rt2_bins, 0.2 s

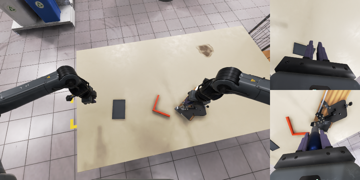R 390 -331 198, 1 -1 -100, -26 -97 0, 35. L 418 272 147, -1 0 -100, 99 17 0, 17. Base. Head 0 69. Camera 216 0 850, 36 0 -93, 0 -100 0

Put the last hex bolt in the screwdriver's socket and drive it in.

0 128 128 127 128 128 128 255 128 128 128 128 128 128 210 128 128 128 128 128
